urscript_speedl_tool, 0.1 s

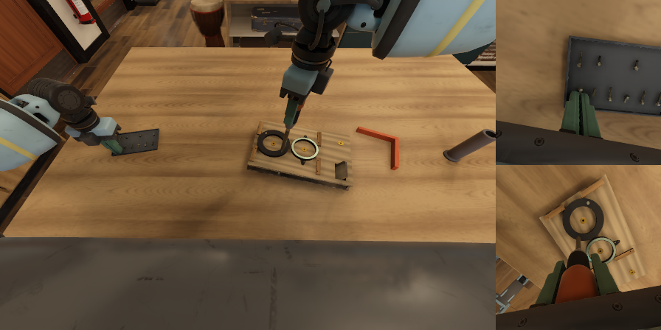R 106 288 314, -1 100 1, 52 0 86, 37. L -440 472 344, 0 100 0, 100 0 7, 2. Base. Camera 487, 0 86 51, 100 0 0

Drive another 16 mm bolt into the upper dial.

speedl(in_tool([0.000, 0.000, 0.000, 0.00, 0.00, 0.00]), a=5) # right
rq_move(255) # right
speedl(in_tool([0.000, 0.000, 0.000, 0.00, 0.00, 0.00]), a=5) # left
rq_move(255) # left
set_base([0.000, 0.000, 0.00])
